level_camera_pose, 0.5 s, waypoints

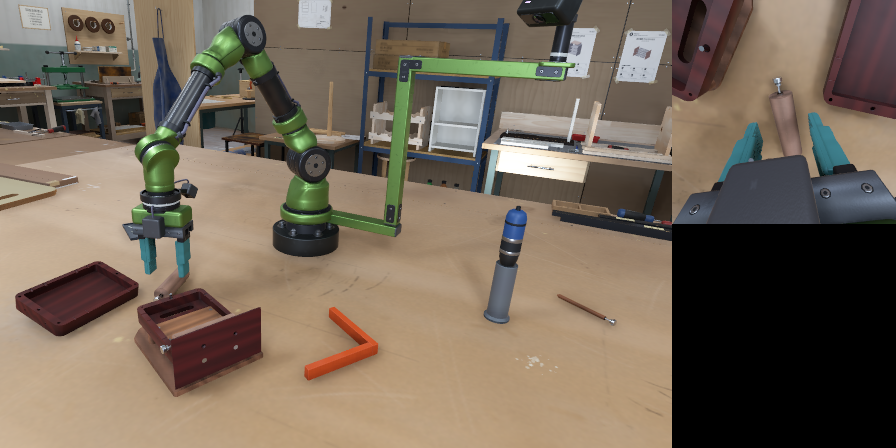R -306 390 770, 0 100 0, -100 0 10, 55. Camera 450, 2 35 94, 100 -5 0
R424598443500600500400500510055

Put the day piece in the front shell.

R424607442500600500400500510038
